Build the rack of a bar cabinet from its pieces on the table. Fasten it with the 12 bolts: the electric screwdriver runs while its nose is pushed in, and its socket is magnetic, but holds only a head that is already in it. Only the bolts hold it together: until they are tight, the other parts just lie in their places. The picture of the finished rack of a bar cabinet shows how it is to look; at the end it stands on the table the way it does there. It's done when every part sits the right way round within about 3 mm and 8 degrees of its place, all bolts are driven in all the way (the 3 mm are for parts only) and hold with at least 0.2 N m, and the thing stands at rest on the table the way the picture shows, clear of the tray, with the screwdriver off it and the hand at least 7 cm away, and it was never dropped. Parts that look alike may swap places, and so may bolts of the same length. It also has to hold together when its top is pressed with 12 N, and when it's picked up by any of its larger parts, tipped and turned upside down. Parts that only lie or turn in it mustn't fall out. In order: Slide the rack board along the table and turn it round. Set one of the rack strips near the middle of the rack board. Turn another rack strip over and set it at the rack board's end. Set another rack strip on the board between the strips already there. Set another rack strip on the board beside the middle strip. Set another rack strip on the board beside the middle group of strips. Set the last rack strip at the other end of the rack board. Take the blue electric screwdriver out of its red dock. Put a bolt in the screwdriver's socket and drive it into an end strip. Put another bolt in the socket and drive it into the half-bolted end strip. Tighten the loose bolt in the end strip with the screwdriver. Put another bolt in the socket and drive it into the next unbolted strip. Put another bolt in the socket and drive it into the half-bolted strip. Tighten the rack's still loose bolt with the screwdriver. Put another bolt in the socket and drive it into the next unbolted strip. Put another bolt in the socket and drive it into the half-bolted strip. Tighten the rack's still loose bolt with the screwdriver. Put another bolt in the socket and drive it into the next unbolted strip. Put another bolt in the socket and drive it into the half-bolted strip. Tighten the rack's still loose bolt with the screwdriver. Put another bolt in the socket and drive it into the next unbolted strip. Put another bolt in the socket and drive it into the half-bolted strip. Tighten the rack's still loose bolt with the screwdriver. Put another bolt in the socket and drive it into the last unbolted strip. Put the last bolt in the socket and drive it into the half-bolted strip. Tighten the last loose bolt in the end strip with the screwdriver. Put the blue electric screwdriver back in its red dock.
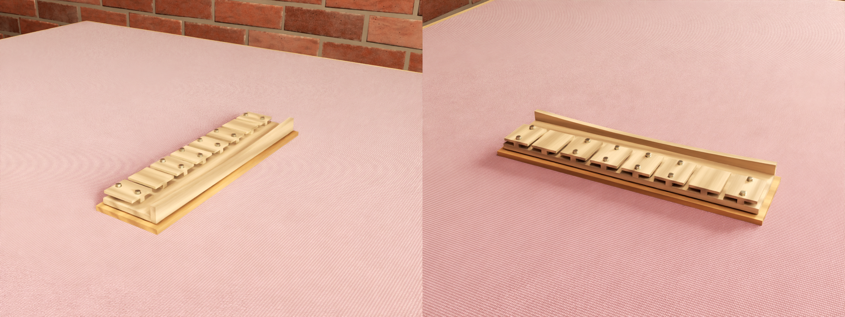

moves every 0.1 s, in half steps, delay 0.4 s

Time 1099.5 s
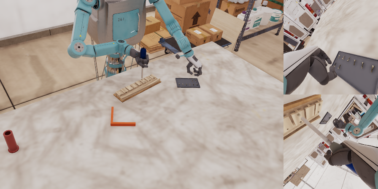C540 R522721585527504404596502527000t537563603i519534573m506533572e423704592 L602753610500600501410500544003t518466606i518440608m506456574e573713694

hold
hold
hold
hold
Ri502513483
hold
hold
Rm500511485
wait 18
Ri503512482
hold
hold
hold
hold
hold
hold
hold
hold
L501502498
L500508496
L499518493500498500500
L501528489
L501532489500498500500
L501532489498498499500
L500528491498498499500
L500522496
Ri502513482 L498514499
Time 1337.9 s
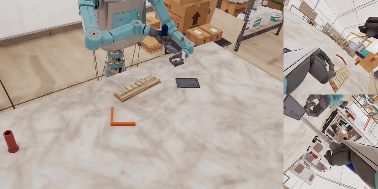C540 R554686594553504415585501553000t537563603i519534573m506533572e448681581 L562737619408525469468500595000t518461606i519448608m507456570e566723721

Ri502513483 L495538513524492428500
L498540512524484431500t500498499e484514491
L499542513527476435500
L499540511525470443500
L497540510520468452500
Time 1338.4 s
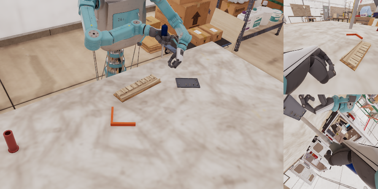C540 R554686594553504415585501553000t537563603i519534573m506533572e448681581 L563748623444581485470497595000t518461606i519448608m507456570e578714726

L498538508512474466500
L499534506508484477500
L500528504506492490500
L502520501
Ri503513483 L502512501501498498500
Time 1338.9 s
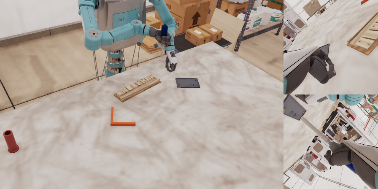C540 R554686594553504415585501553000t537563603i519534573m506533572e448681581 L564759627492600497447498585000t517460606i519448608m507456570e570720721

L500506500
L498504499
hold
hold
hold
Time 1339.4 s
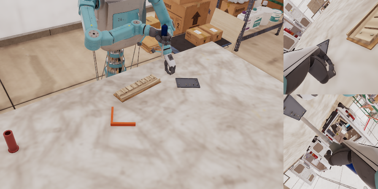C540 R554686594553504415585501553000t537563603i519534573m506533572e448681581 L565764628500600500442500581000t517460606i519448608m507456570e566723719

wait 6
Lt500499500
Li500501500
Lt500501500i500499500
hold
Lt500502500i500498500
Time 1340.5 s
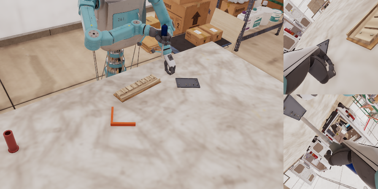C540 R554686594553504415585501553000t537563603i519534573m506533572e448681581 L565765627500600500442500581000t517460606i519448608m507456570e566723719

Lt500503500i499497500
Lt500504500i499496500
Lt500502500i499496500m500500501
Lm500500502
hold
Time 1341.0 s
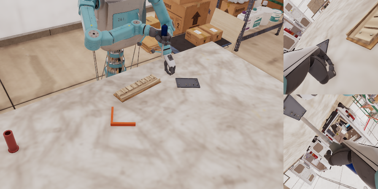C540 R554686594553504415585501553000t537563603i519534573m506533572e448681581 L564765627500600500442500581000t517462606i519447607m507456570e565723719

Lm500500502
Rm499511485 Lm500500502
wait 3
L500496500
Rm500511486 L500492500
L502482501
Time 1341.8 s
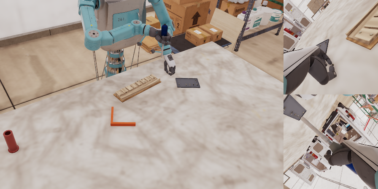C540 R554686594553504415585501553000t537563603i519534573m505533572e448681581 L564765627500600500442500581000t517464606i518442608m507456573e565723719

L503472502
L504464505
Rm501511485 L506460510
L507464513
L507474513
L504486509
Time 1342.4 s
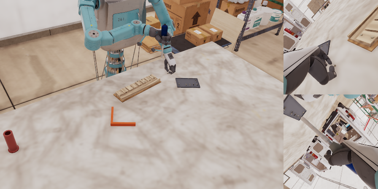C540 R554686594553504415585501553000t537563603i519534573m505533572e448681581 L565761627500600500442500581000t517464606i518442608m507456573e566722719

L503496506
Rm500511485
hold
hold
Ri502513483
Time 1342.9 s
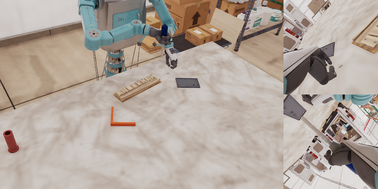C540 R554686594553504415585501553000t537563603i520534573m506533572e448681581 L566753630500600500442500581000t517464606i518442608m507456573e569721720

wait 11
L500502500
L498508499500502500500
L497516498
L496524495500504500500
Rm499511485 L493532492500506500500
L494534490500506500500
L495530493500506500500
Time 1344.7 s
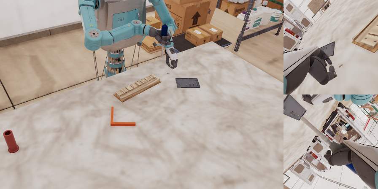C540 R554686594553504415585501553000t537563603i519534573m506533572e448681581 L566754630500600500442500582000t517464606i518442608m507456573e569721721

Rm500511485 L498524495
L499518497
L501512498
L500508500
hold
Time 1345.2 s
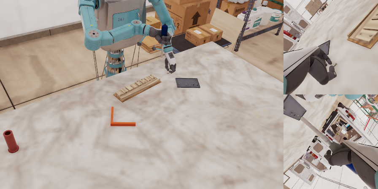C540 R554686594553504415585501553000t537563603i519534573m505533572e448681581 L565762629500600501446499584000t517464606i518442608m507456573e567722721

Ri503513483 L500504500
Rm501511485
Li500499501
hold
Lt501500500
hold
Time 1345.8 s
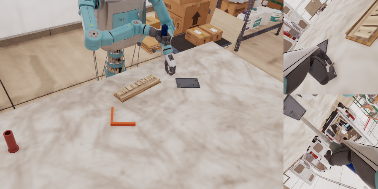C540 R554686594553504415585501553000t537563603i519534573m505533572e448681581 L565765628500600500446500584000t517464606i518442607m507456574e566722721

hold
Lt500496500i500503501
Li500504501
Lt500496500
Rm500511484 Lt500497500i501505500
L498504503t500497500
Lt500497500e506496501
Lt500499499i500502499
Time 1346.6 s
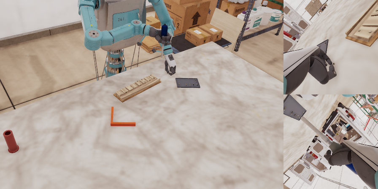C540 R554686594553504415585501553000t537563603i520534573m506533572e448681581 L565765628500600500446500584000t518462606i519444608m507456574e567722721

Lt500498498i500503498m500500497
hold
Lt501496498i501504498m500500497
Lm500500497
Lt500497499m500500497
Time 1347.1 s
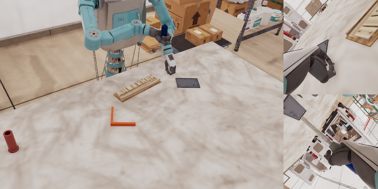C540 R554686594553504415585501553000t537563603i520534573m506533572e448681581 L565765628500600500446500584000t518460607i519446609m507456574e567722721

Rm499511485 L497500501i500503499m500500497
L497496501t500498499
L497490501
L500486500m500500501
L500484500i500502499
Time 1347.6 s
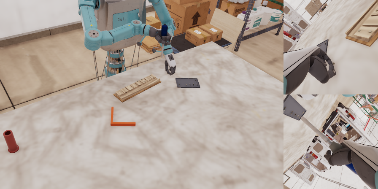C540 R554686594553504415585501553000t537563603i520534573m506533572e448681581 L565765628500600500446500584000t518460606i519447608m507456569e567722721

Rm500511485 L500486500
Lm499500501
Lt500499499
Lm500500501
Lm500500501
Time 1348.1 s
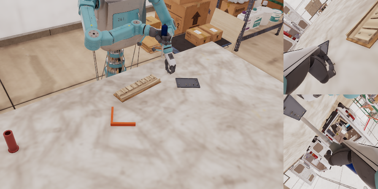C540 R554686594553504415585501553000t537563603i520534573m505533572e448681581 L565762628500600500446500584000t518460606i519447608m507456568e568721720

Rm501511485
Lm500500501
hold
hold
hold
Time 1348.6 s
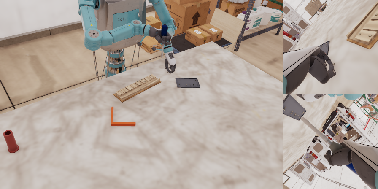C540 R554686594553504415585501553000t537563603i520534573m505533572e448681581 L565761628500600500446500584000t518460606i519447608m506456569e568721720

hold
Ri502512482
Rm500511485
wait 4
R502498501 L500496500500502504500
R501496503 L501490498502504513500
R502492505 L505480496503508524500
R502488508 L507470492501512539500
R503484511 L508462490498514556500
R504482514502502501500 L509456489494516568500
R506482517502504501500e526488503 L508452490484514574500
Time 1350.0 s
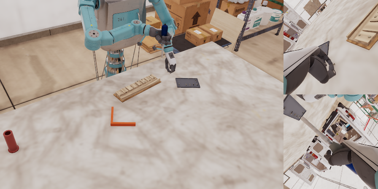C540 R554685594553504415585501553000t537563603i519534573m506533572e449681581 L565761628496600501448497585000t518460606i519447608m506457570e569721720

R509484521502506501500m499511485 L506450490474508575500
R510488524502508501500 L505452491468502574500
R509490525500510500500 L504454493463494571500
R511494526500512500500i503513483m500511485 L501458494460486567500
R510494528502512501500 L497462494458478564500
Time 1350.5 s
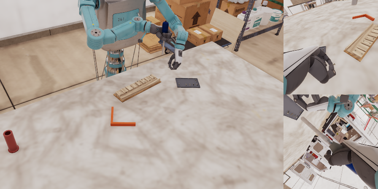C540 R555682597552504415586501552000t537563603i519534573m506533572e452679582 L565750626448585500466479592000t518460606i519447608m506457570e577715720

R510494528502510501500 L493470492457472561500
R508494527502510501500 L489482487457464556500
R509494525502510501500 L485492482462460552500
R507494524502510501500 L483500481469462544500
R505494519502508501500 L485504482476468535500e422520489
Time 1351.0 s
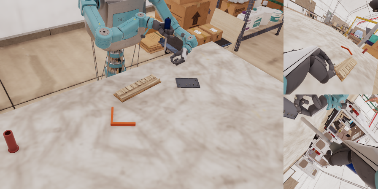C540 R557680603544504410590501544000t537563603i519534573m505533572e463680586 L564736622410534473469493595000t518460606i519448608m506457570e569721723

R505496512500506500500m501511485 L488506484483476523500e456508496
R503498506 L492506489490486513500
hold
L498500499499498502500
hold
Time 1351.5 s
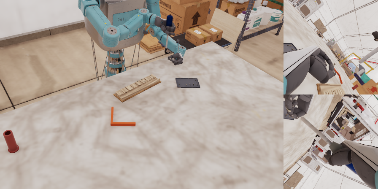C540 R559678610536505407593502536000t537563603i519534573m505533572e472681592 L561732617421483442440502580000t518460606i519448608m506457570e544731722

Rm500511485
hold
R500498500503500499500
Ri502513483
hold
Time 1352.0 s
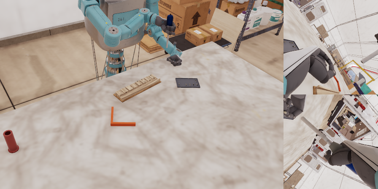C540 R559678610535504406594502535000t537563603i520534573m506533572e473681593 L561732615426476437435502576000t518460606i519448608m506457570e541731721

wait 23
Ri503513483
hold
Rm499511485
hold
hold
Rm500511485
hold
hold
hold
hold
hold
hold
Rm501511485
Ri502513483
hold
hold
hold
hold
Rm500511485
hold
R501502498502498501500 L500500500500502500500e511498504
R505506496502496501500 L500500500500504500500
R509512491502492501500 L501500498500508500500
R515518485500488500500 L501498498500512500500
R520526481500486500500 L500500500500514500500
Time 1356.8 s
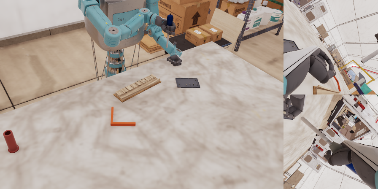C540 R559678610535505406594501535000t537563603i519534573m506533572e473681593 L561732615426476437435502576000t518460606i519448608m506457570e541731721

R525530480500482500500e475500484 L502500501500516500500
R525532480502482501500 L501500498500518500500
R520528481502484501500 L502498497500516500500
R515526485502486501500 L501500498500512500500
R509522491502490501500 L500500500500508500500
